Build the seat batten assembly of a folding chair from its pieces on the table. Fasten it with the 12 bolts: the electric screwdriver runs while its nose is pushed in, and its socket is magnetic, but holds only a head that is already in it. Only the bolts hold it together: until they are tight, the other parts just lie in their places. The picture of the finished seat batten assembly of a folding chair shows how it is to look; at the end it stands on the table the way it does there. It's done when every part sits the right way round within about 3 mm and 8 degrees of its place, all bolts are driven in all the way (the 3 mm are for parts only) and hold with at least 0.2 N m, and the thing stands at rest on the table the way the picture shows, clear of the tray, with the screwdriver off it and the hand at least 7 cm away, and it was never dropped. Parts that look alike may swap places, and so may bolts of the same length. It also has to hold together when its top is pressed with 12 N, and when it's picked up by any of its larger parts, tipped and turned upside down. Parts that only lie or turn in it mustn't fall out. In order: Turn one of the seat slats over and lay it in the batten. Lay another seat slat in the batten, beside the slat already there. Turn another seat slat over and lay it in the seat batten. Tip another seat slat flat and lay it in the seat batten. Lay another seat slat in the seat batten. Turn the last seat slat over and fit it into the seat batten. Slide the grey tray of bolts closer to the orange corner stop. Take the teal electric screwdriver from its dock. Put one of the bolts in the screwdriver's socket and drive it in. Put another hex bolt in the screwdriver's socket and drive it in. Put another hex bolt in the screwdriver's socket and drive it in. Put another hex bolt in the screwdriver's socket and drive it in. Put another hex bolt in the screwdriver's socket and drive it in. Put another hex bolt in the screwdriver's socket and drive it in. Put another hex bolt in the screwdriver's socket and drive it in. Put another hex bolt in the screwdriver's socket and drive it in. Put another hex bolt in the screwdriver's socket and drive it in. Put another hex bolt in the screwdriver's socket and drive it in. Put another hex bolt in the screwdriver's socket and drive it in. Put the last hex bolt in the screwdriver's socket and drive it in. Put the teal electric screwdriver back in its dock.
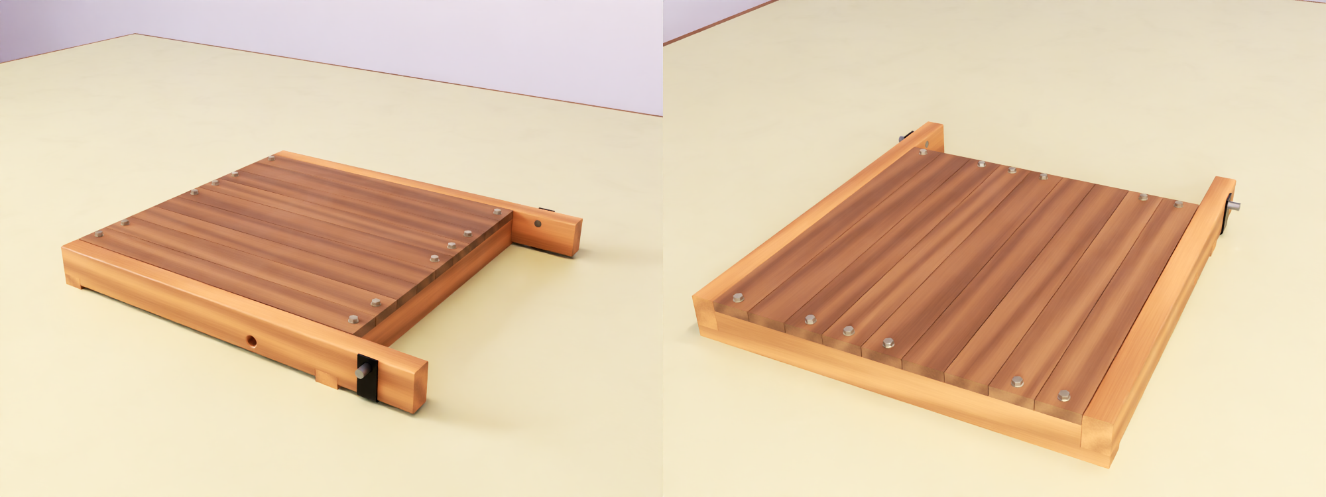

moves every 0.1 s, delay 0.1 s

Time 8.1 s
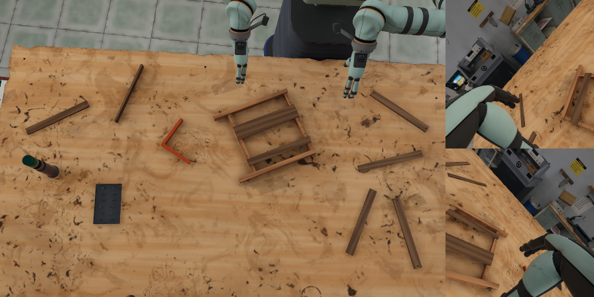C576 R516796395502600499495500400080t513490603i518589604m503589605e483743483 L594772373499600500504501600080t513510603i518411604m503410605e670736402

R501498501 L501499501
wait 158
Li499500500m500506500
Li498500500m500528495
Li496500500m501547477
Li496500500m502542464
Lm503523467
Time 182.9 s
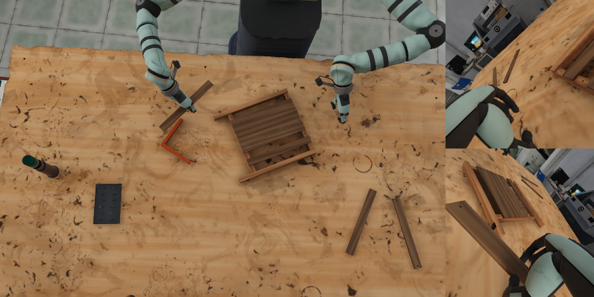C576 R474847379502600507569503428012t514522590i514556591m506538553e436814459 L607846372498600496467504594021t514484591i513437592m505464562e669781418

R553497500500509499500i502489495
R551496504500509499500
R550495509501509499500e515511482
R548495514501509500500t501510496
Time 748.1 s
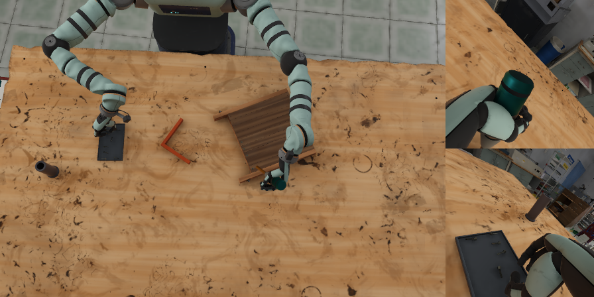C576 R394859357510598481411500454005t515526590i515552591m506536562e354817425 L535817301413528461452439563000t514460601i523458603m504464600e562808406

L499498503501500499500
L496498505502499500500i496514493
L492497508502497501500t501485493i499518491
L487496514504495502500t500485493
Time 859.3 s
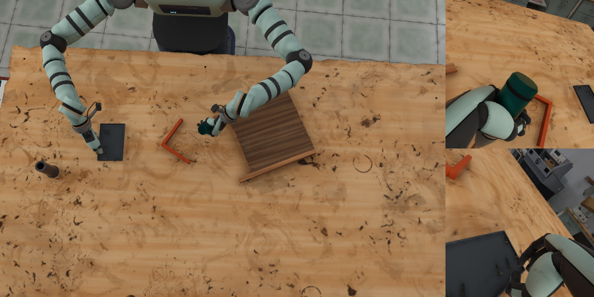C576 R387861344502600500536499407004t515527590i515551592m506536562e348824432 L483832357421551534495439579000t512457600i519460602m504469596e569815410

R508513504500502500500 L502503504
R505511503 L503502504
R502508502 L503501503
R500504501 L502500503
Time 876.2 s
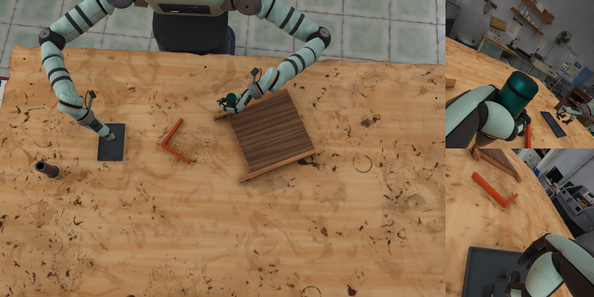C576 R394856354502600501569499428005t515527591i515552591m505536562e346822435 L500826376403521515513489598000t512456599i519459602m504468597e593835444

R501495501500519500500
R500496501500519500500
R499497501500518500500
R499497502500518499500
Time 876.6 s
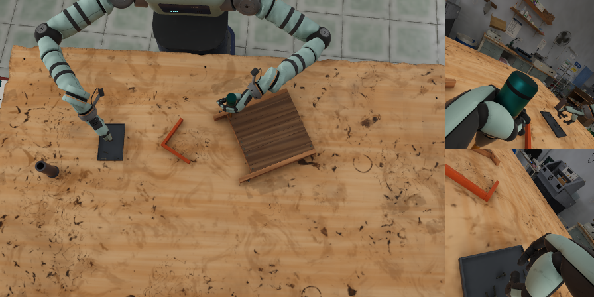C576 R393855355503600500542499409005t515527591i515552591m505536562e344819437 L500826376403521515513489598000t512456599i518459602m504468597e593835444

R499498502500518498500
R500499502499518498500
R500499502499519498500
R499500502499519497500
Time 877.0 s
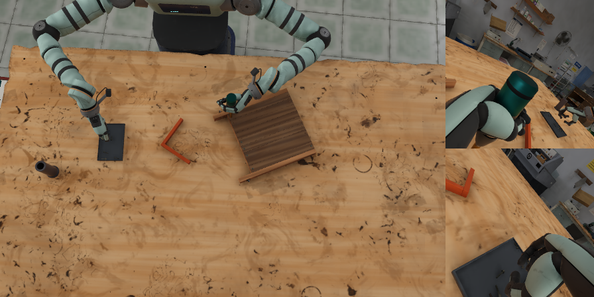C576 R393855356505600498519498402005t515527591i515552591m505536562e343817438 L500826376403521515513489598000t512456599i518459602m504468597e593835444

R499501501499518497500
R500502501500518497500
R500502501500518497500
R500501501499518497500
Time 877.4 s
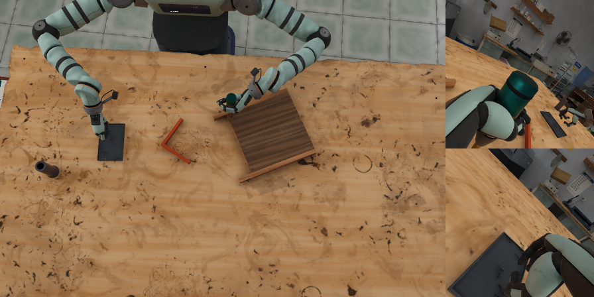C576 R393856356509599496490497401005t515527591i515552591m505536562e344817437 L500826376403521515513489598000t512456599i518459602m504468597e593835444

R500500501499518497500
R500501501499518497500
R500502501499518497500
R501502501499518497500
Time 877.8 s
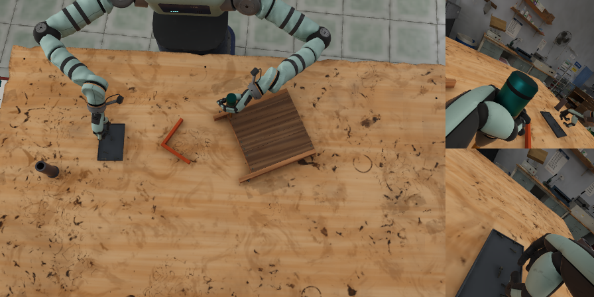C576 R392857357512599491463496407005t515527591i515552591m505536562e345818435 L500826376403521515513489598000t512456599i518459602m504468597e593835444

R501502501500519497500
R500502501500518497500
R500502501499518498500
R500501501499518498500
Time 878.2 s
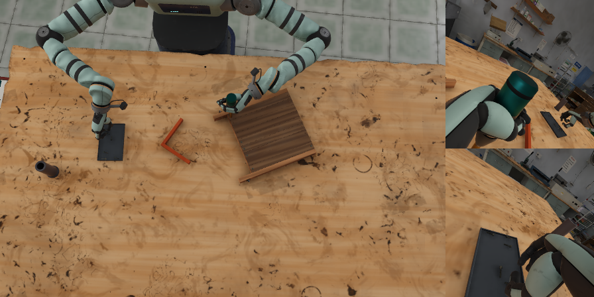C576 R392858357514598487438498422005t515527591i515552591m505536562e348819432 L500826376403521515513489598000t512456599i518459602m504468597e593835444

R500501500500515498500
R500501500500512498500
R501500500499508499500
R501500501500505499500
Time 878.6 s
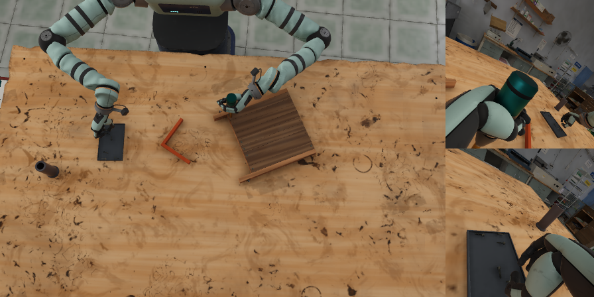C576 R393859357514597483423500437005t515527591i515552591m505536562e350819429 L500826376403521515513489598000t512456599i518459602m504468597e593835444

hold
hold
hold
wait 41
R501500499500501500500 L500504500
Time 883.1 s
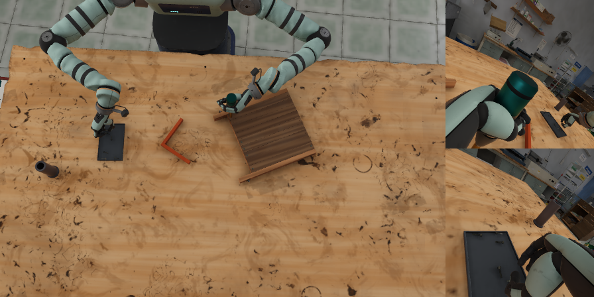C576 R393859357514597482421500439005t515527591i515552591m505536562e350819429 L500826376403521515513489598000t512456599i518459602m504468597e593835444

R503505496500504500500 L500501499
R505511493500507500500 L498499498503500500500
R505514493500508501500 L494499494507500496500
R504514496499507501500 L489500490510500493500
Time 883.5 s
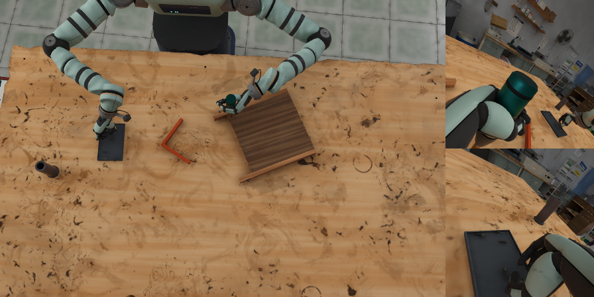C576 R394864355512598482416500446005t515527591i515552591m505536562e354821425 L498826374404523517513483598000t512456599i518459602m504468597e592832441

R502511499 L487502487512500490500
R500508501 L486504485513499488500
R500504501 L485506486513499487500
R500502501t500503500i500497500 L486508487513500487500
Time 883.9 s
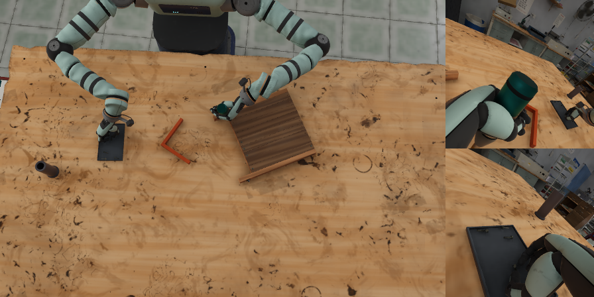C576 R395868354511597480414499449005t515527591i515552591m505536562e355823424 L492828368409536522508463593000t512456599i518459602m504468597e586824429

Rt500505500i500496500 L487510487513500487500
Ri501496500 L488510488512499488500
Ri501495500 L490507491509499490500
Rt500502500 L493503495506500493500
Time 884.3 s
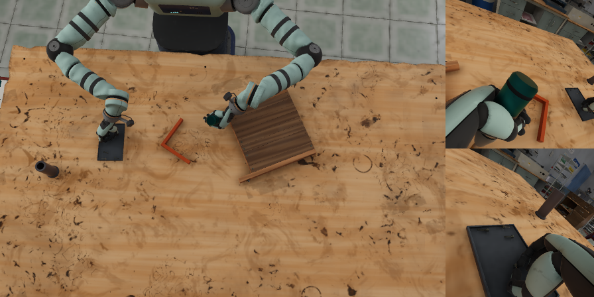C576 R395868354511597480414499449000t515531590i516548591m505536562e355823424 L487833363417547530500446584000t512456599i518459602m504468597e577819418

Rt500502500i500495500 L496495498503499496500
Rt500503500i500496500 L498488499501498499500
Rt500503500 L501485503502494501500
R501498501t500500499i500499499 L503483506504489502500
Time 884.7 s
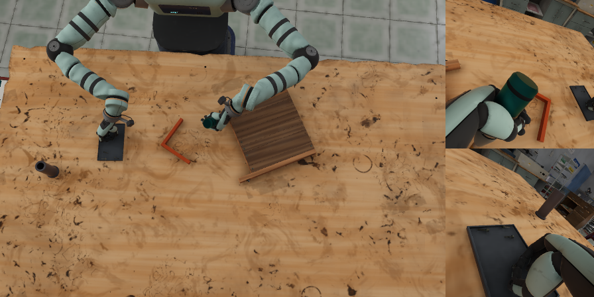C576 R395868354511597480414499449000t515533590i516544592m505536562e355823424 L486830362417547528495442581000t512456599i518459602m504468597e576816416

Rm500500498 L504483508506486503500
R500499501t500501499i501497498 L504484510507484503500
R500497502i500498499m500500498 L504484511507484503500m500500501
R500495502m500500498 L504484510507484503500
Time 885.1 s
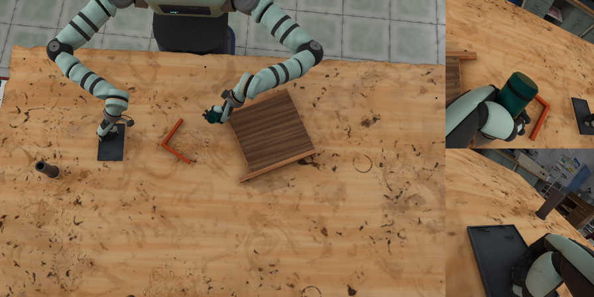C576 R395868354511597480414500449000t515533590i516544591m505536560e355823424 L488823365409541512480434572000t512456599i518459602m504468597e579813419

R500495501 L504485510507483503500
R500495501 L504485510507483504500t505485492
Rm500500499 L503484510507484504500
L503483510507484503500
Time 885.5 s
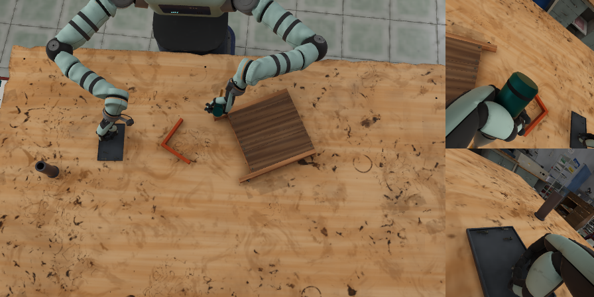C576 R395866354511597480414499449000t515533590i516544591m505536559e355822424 L489817368406534492467425558000t512456599i518459602m504468597e582809422

L503483510507484503500
L503484510507484503500
L503484510507484503500
L502484510507484503500
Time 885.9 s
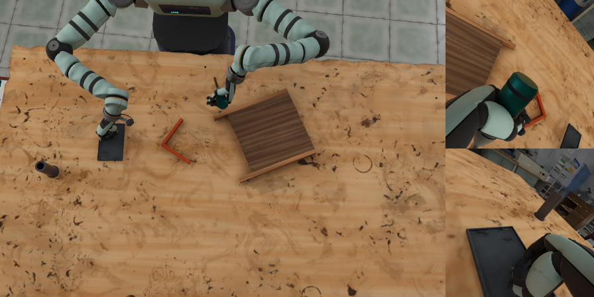C576 R395867354511597480414499449000t515533590i516544591m505536558e355822424 L491810372409531472459418540000t512456599i518459602m504468598e582804423

L502484510507484503500
L502484510507484504500
L502483510507484503500
L503483510508484503500
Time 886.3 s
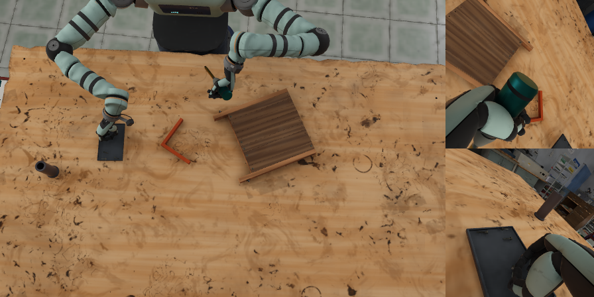C576 R395867354511597480414499449000t515533590i516544591m505536558e355822424 L492803375417530453457412520000t512456599i518459602m504468598e580799422

L502483510507484503500
L501483510507484503500
L501483510507483504500
L502483509507483504500
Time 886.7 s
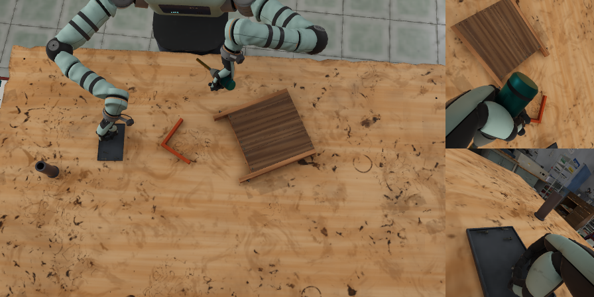C576 R395867354511597480414499449000t515533590i516544591m505536558e355822424 L494796379430531436460408499000t512456599i518459602m504468598e576793420

L502483509508484503500
L502483509508484503500
L502483509507484504500
L502483509506485503500
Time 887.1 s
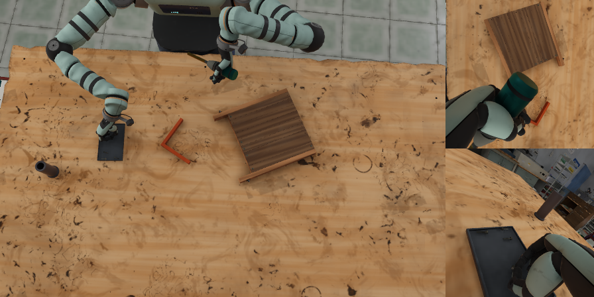C576 R395867354511597480414499449000t515533590i516544591m505536558e355822424 L495790382446535424468407480000t512456599i518459602m504468598e572786418

R500498501 L502486508506487502500
L501490506504491502500
L500494503502496501500
hold
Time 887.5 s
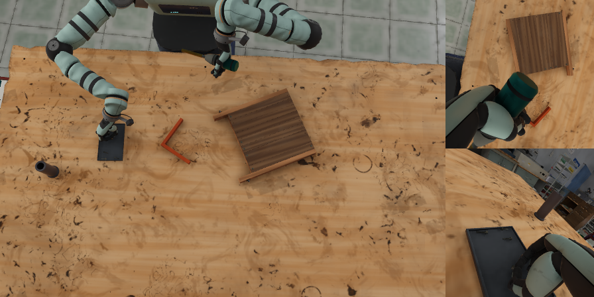C576 R395867354511597480414499449000t515533590i516544591m505536558e355822424 L496786384456539419474408470000t512456599i518459602m504468598e569782418

hold
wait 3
L501498502501500500500
hold
hold
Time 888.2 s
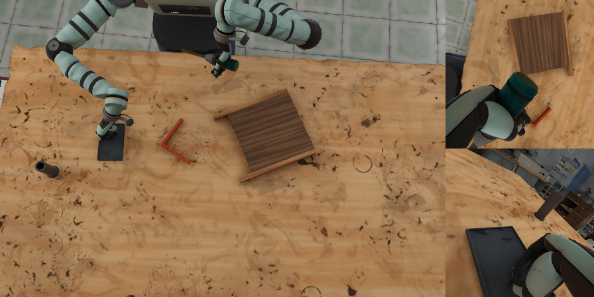C576 R395867354511597480414500449000t515533590i516544591m505536558e355822424 L496786384456539419474408470000t512456599i518459602m504468598e569782418

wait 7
R500497501 L498501498
R500495501 L496504493
R500491501 L492509486
R500487501 L489515480
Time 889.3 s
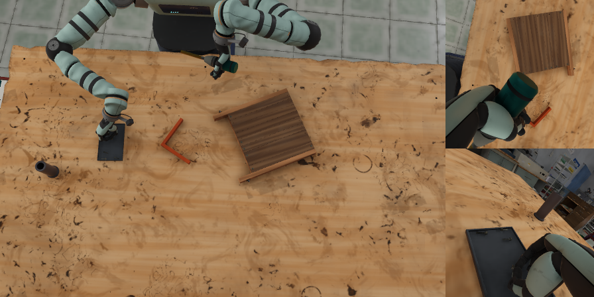C576 R395865354511597480414499449000t515533590i516544591m505536558e355822424 L495788381456539419474408470000t512456599i518459602m504468598e568783416

R502483501500499499500 L485521472
R504479502499497497500 L481525465500500501500m500501500
R506478502498495495500 L480527464
R509480503497493494500 L481527465
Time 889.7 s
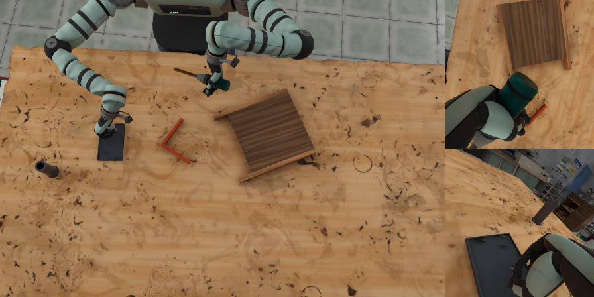C576 R396858354515597480416501446000t515533590i516544591m505536558e353818425 L487798367455540420475408469000t512456599i518459602m504468598e561790409

R512484504495490492500 L481527465
R515488504495488490500 L480526465e476523483
R516489504495488489500 L479527465
R515489503494488489500 L479528465i498509496
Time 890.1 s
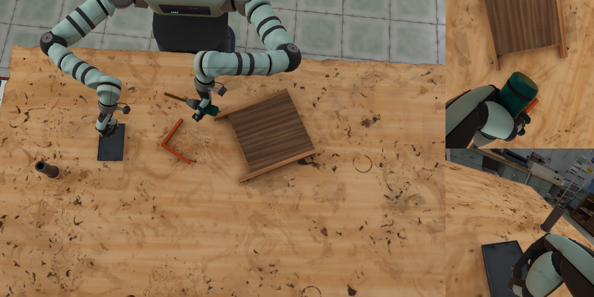C576 R402852355530592477426508433000t515533590i516544591m505536558e350818429 L478811350455540420475408469000t512456599i518459602m504468597e551799402

R515489503494487489500 L480528465
R516490504494487489500 L480527466
R515490503494487489500 L483523471i500510496m500500501
R515490503494487490500 L486519476t507484491
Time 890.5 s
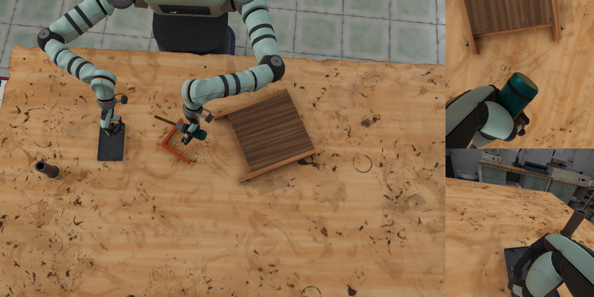C576 R410848356549584476442512420000t515533590i516544591m505536558e346821434 L468824334455540420475409469000t510456599i516459603m504468597e539805397

R514491503495489491500 L490514483m500499501
R512492503496491492500 L495509490
R509493502497494494500 L498503496
R506495502498496496500i500499500 L500499500i501511495
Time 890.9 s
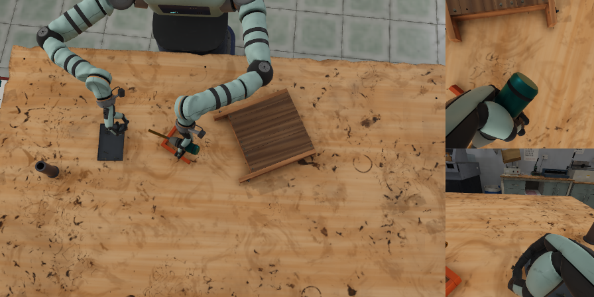C576 R415845356563575480456512411000t515533590i516544591m505536558e345823436 L464831327456540420475408469000t510456599i515459603m504468597e533808397

hold
R502498501499499499500
R501498501 Lt506486492i498509496
hold
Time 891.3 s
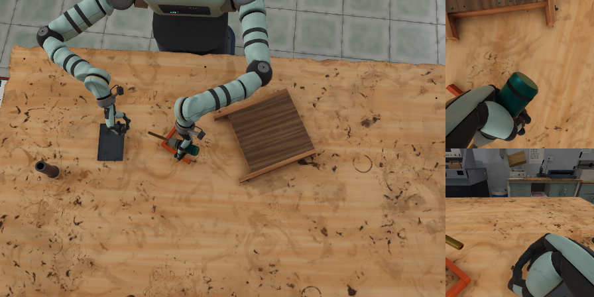C576 R416844357566573480460512409000t515533590i516544592m505536558e345824437 L464831327455539419475408469000t512455598i519459603m504467598e533808397

hold
Li500511495
hold
hold
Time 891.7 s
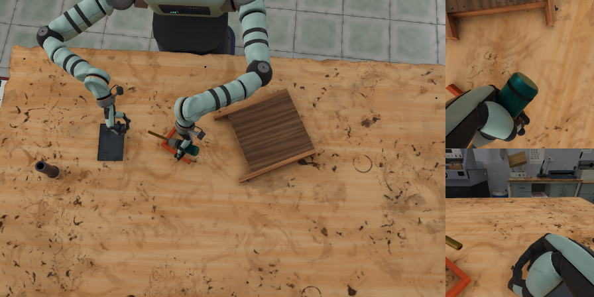C576 R416844357566573480460512409000t515533590i516544592m505536558e345824437 L464831327455539419475408470000t510455598i515459603m505468597e533808397

Lm500499502
hold
Lm500498502
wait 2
Lm500499502
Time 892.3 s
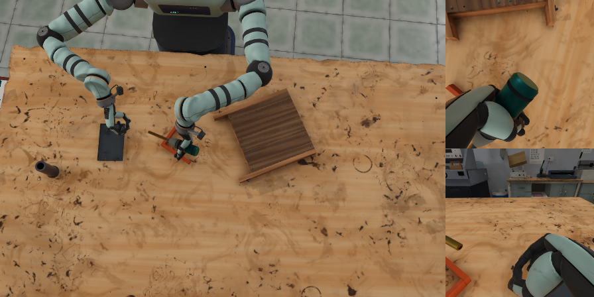C576 R416844357566573480460512409000t515533590i516544592m505536558e345824437 L464831327455539419475408470000t511457599i516460602m504468597e533808397

hold
Lm501498502
Lt506483491i500509496
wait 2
Lt506484491
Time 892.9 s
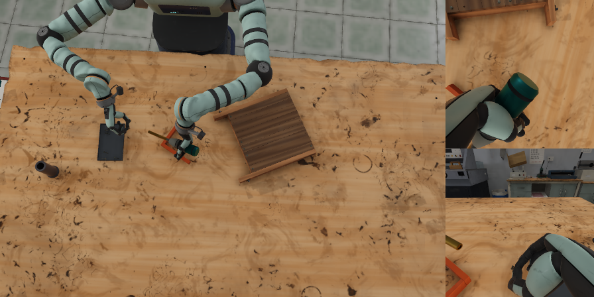C576 R416844357566573480460512409000t515533590i516544592m505536558e345824437 L464831327455539419475408470000t511457599i516460603m504469597e533808397

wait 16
Lt505484491
hold
hold
hold
hold
hold
hold
hold
R502498501
R506497500498501501500
R511495499497502502500
R518492499495504504500
R523490498494504505500i500498499
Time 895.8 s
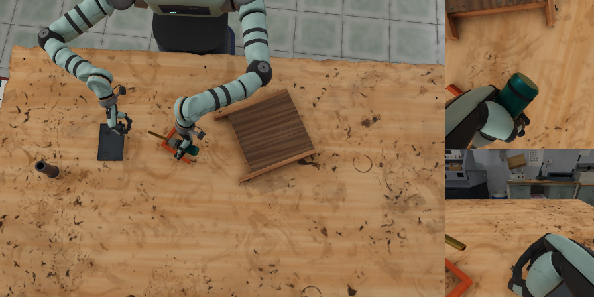C576 R421843356562574475456507410000t515533590i516544592m505536558e347825433 L464831327455539419475408469000t511457599i516460603m504469597e533808397

R524490497493504504500
R522491497493504504500
R517492498495503503500t501502500 Lt504484491
R511494500497502502500
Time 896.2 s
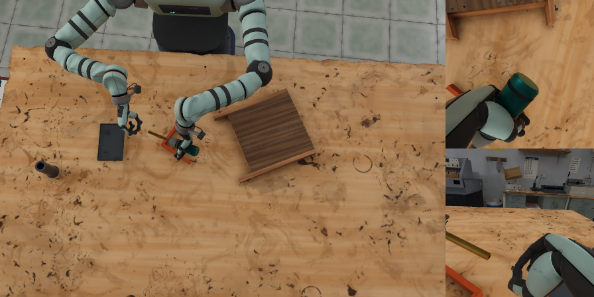C576 R429840353557575466452497412000t515533590i516543592m505536558e354826425 L464831327455539419475408469000t511457599i516460603m504469597e533808397

R505496501
hold
hold
hold
